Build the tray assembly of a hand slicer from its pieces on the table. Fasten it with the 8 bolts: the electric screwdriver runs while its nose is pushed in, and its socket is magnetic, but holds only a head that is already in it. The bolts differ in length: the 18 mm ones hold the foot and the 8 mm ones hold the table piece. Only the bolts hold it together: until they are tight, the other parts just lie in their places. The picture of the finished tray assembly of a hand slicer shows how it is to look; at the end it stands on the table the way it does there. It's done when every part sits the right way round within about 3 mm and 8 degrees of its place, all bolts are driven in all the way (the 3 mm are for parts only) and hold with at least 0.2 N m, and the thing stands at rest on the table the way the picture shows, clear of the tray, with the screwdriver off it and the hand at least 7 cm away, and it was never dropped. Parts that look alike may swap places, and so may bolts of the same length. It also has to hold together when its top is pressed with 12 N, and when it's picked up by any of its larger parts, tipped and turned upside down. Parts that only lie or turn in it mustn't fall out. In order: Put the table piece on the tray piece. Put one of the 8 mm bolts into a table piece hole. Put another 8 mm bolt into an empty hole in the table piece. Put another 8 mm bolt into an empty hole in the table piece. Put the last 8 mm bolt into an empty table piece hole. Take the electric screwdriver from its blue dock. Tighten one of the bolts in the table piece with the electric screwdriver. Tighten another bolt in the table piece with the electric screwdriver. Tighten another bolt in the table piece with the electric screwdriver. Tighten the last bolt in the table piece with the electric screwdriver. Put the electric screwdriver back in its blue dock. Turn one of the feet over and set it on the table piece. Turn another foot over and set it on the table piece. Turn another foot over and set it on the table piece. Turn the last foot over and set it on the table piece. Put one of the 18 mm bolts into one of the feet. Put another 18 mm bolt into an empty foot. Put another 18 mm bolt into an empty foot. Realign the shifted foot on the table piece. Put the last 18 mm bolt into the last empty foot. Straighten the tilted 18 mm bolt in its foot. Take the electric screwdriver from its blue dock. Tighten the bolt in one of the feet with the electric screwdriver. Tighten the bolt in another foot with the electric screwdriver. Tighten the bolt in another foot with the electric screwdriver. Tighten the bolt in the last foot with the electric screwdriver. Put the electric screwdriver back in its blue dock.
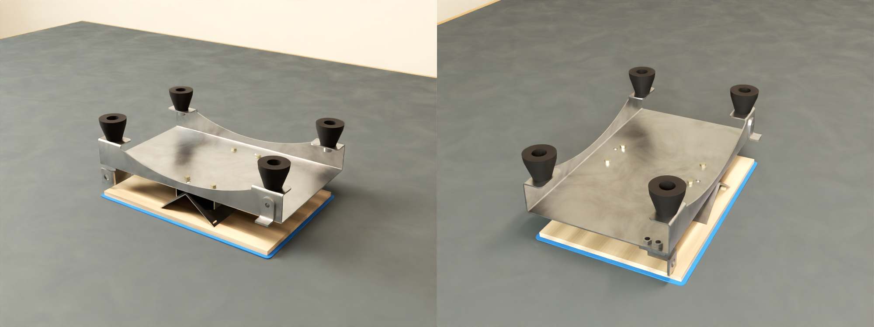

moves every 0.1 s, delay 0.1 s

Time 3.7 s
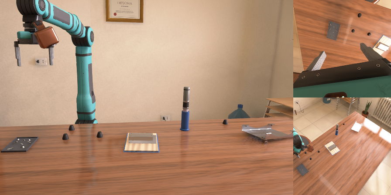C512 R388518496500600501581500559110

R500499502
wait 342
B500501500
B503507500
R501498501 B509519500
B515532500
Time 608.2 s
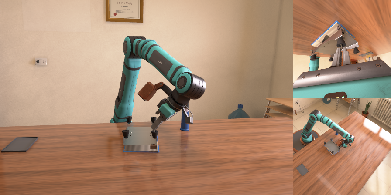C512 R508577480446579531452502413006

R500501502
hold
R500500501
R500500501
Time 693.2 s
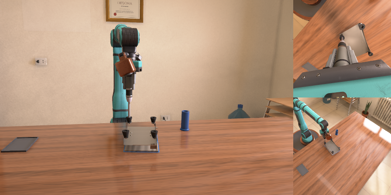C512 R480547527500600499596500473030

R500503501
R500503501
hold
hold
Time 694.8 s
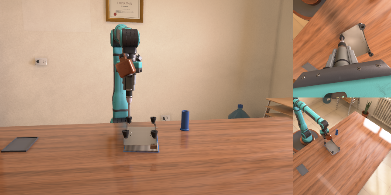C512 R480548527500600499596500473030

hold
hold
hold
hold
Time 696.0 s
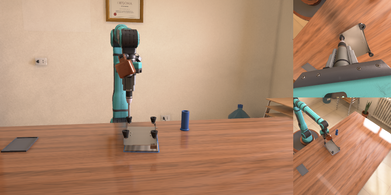C512 R480548527500600500596500473030

hold
hold
hold
R500502501
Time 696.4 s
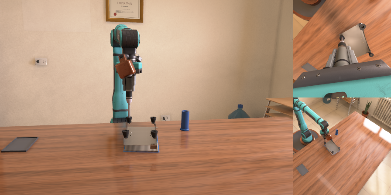C512 R480548527500600500596500473030

hold
R500503501
R499503501
hold
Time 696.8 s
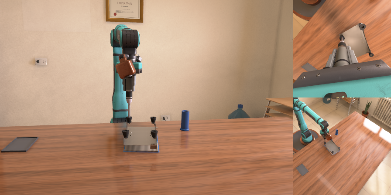C512 R480548527500600500596500473030

hold
R500502502
hold
hold
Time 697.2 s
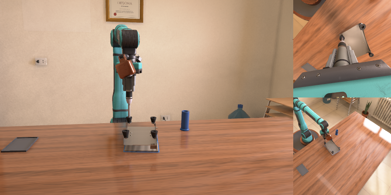C512 R480548527500600500596500473030

hold
hold
R500501501
R500497501
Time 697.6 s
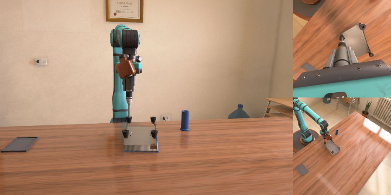C512 R480548527500600499596500473030

R500490500
R500478498
R500469491
R499472473
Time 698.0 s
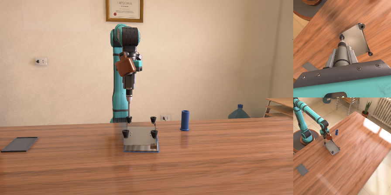C512 R480546527500600500596500473030

R498484454
R497496440
R496500435
R497500436
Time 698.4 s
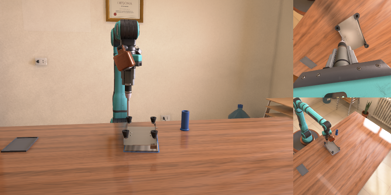C512 R480539513500600500596500473030

R498499439
R499499443
R499499450
R499500461
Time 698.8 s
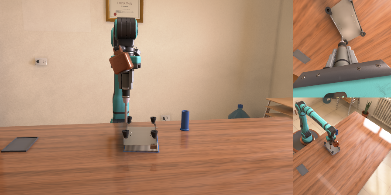C512 R480540491500600500596500473030

R499501472
R499503484
R500503492
R501504497
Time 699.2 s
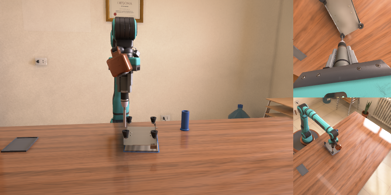C512 R479541479500600500596500473030

R501502500
R501501501
hold
R500499501
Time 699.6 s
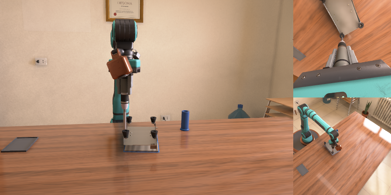C512 R480543478500600500596500473030

R500498501
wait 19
R500498502
R501500505
R502501508
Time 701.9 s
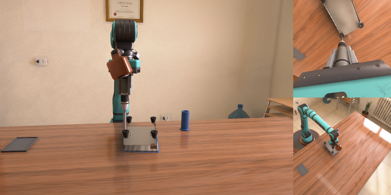C512 R479543478500600500596500473030

R503502507
R502501504
R501502501
R500501501
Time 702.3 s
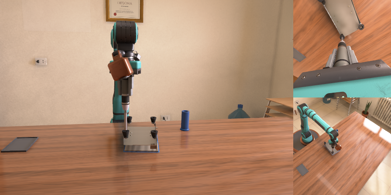C512 R480544479500600500596500473030

R500500502
R500500502
hold
R500500501
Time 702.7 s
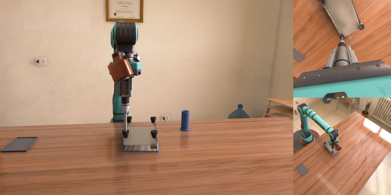C512 R480545479500600500596500473030

hold
hold
hold
hold
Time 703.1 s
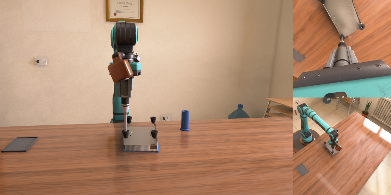C512 R480545479500600500596500473030

R501498502
hold
hold
R501498502
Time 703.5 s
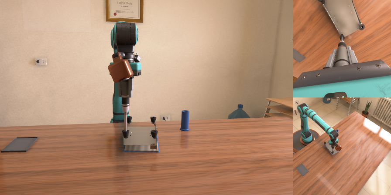C512 R480545479500600500596500473030

hold
R501498502
R501499502
R500499501
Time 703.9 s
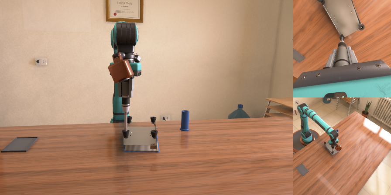C512 R480546479500600500596500473030

R500499501
hold
hold
hold
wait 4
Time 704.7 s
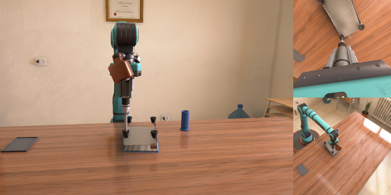C512 R480546479500600500596500473030

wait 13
R500497502
R500496502
R500496501
hold
R500498500
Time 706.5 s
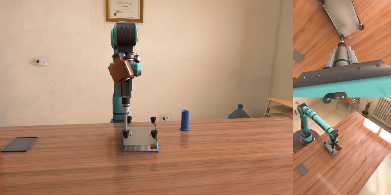C512 R480546480500600500596500473030

R500499501
R500500502
R500501502
R500500500
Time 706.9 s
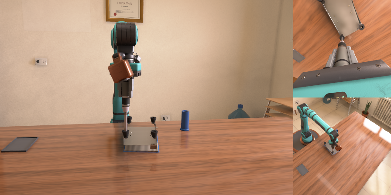C512 R480546479500600500596500473030

R500499498
R500499497
R501499498
R502499500
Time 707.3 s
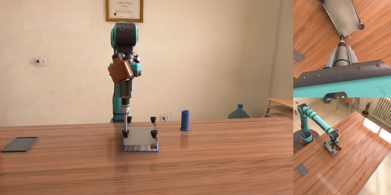C512 R480546479500600500596500473030

R503499501
R502499503
R501499504
R499500504
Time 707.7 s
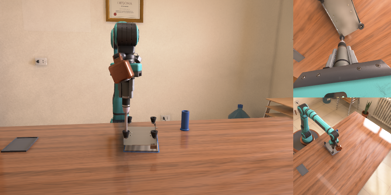C512 R481546478500600500596500473030

R498500503
R498499501
R498499500
hold
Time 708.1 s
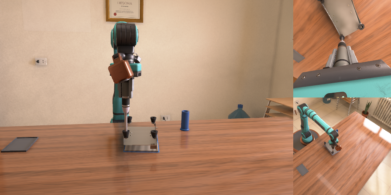C512 R480546479500600499596500473030

R500498500
R501498501
R502498502
hold
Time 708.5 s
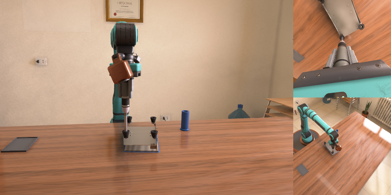C512 R480546478500600500596500473030

hold
R499498502
hold
hold
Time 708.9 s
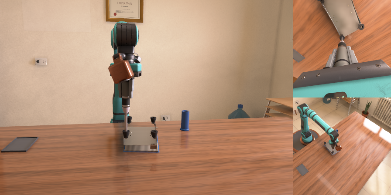C512 R481546479500600500596500473030

hold
R500498501
hold
hold
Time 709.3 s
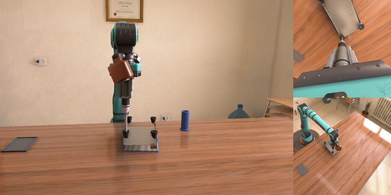C512 R480546479500600500596500473030

hold
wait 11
R500499501
R500500501
R500501501
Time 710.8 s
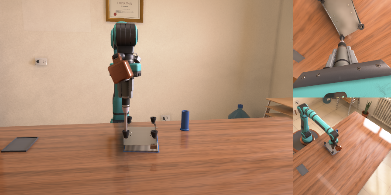C512 R480546479500600500596500473030

R500503501
hold
R501503501
hold
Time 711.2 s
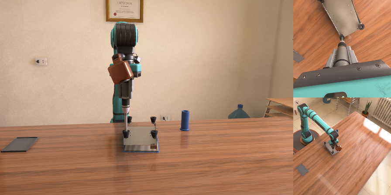C512 R480547479500600500596500473030

hold
hold
R500502501
hold
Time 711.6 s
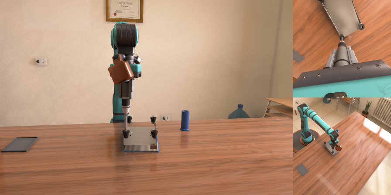C512 R481547479500600500596500473030

R501502501
hold
R501502501
hold
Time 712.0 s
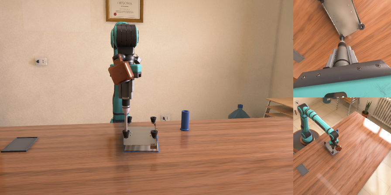C512 R481547479500600500596500473030

R500502501
R500502501
hold
R500502502
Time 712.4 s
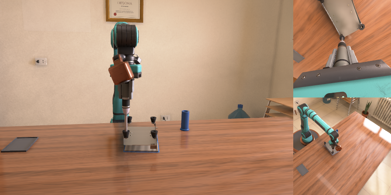C512 R481547479500600500596500473030

hold
hold
hold
R500502501
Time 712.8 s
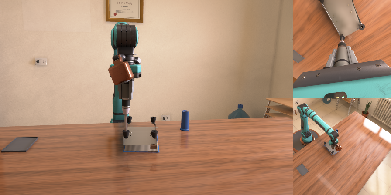C512 R481547479500600499596500473030

hold
R500502501
hold
hold
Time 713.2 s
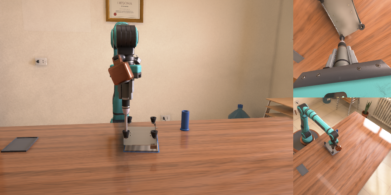C512 R481548479500600500596500473030

hold
hold
R500502501
hold
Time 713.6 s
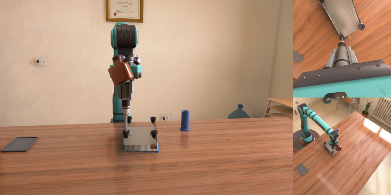C512 R481548479500600500596500473030

hold
R500502501
R500502500
hold
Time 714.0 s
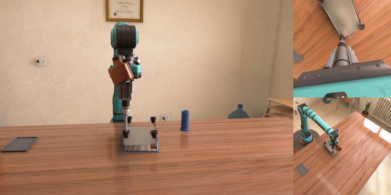C512 R480548479500600500596500473030

R500502500
hold
R500502501
hold
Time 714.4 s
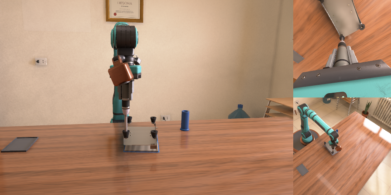C512 R480548479500600500596500473030

R501502501
hold
R500502501
hold
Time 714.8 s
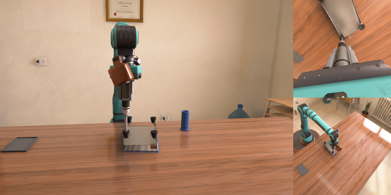C512 R481548479500600500596500473030

hold
hold
hold
hold
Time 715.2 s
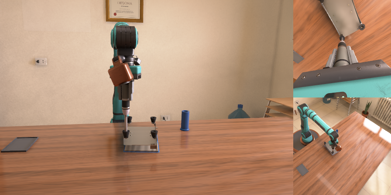C512 R480548479500600500596500473030

hold
hold
R500502501
hold
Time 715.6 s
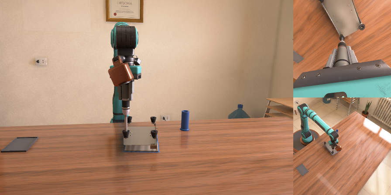C512 R480548479500600500596500473030

R500501501
R501496501
R502490501
R504478501
R508467502
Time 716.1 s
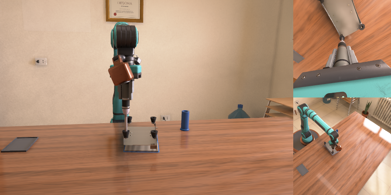C512 R481548479500600500596500473030

R525467501
R544480499
R556493497
R556499497
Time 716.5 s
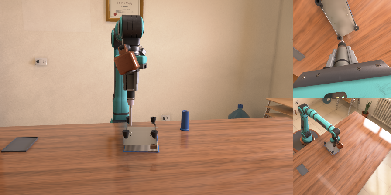C512 R488538478500600500596500473030

R545500499
R534501500
R522503501
R512504501
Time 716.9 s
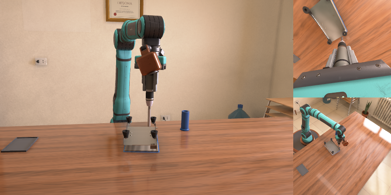C512 R505539477499600500596500473030

R506505501
R503504501
R502502501
R501500501
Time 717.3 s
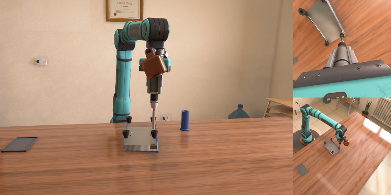C512 R508542477500600500596500473030

hold
hold
R500498502
hold
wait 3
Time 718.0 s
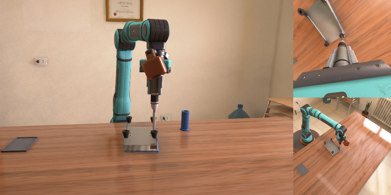C512 R508542477500600500596500473030

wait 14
R501499503
R501501506
R501503508
R500503506
R500502504
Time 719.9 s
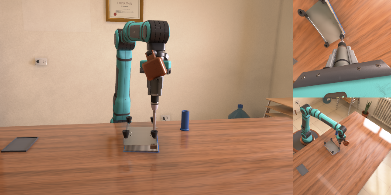C512 R509543479500600500596500473030

R500502502
R501501502
R500500501
R500499501
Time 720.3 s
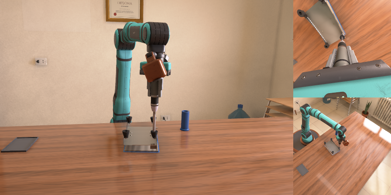C512 R509545479500600500596500473030

R500500501
hold
hold
R501498502
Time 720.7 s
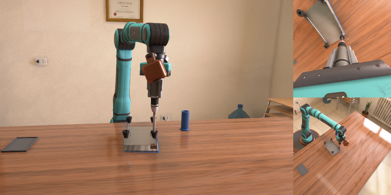C512 R509545479500600500596500473030

hold
hold
R501499502
hold
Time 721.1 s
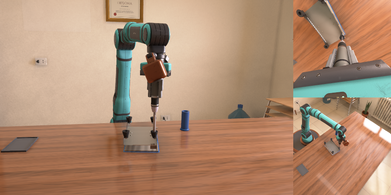C512 R509545479500600500596500473030

hold
R500499502
hold
hold
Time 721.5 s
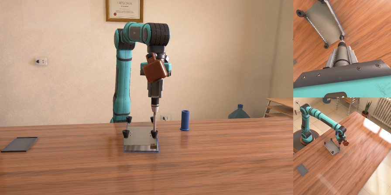C512 R509545479500600499596500473030

R500500502
hold
R500501501
hold
hold
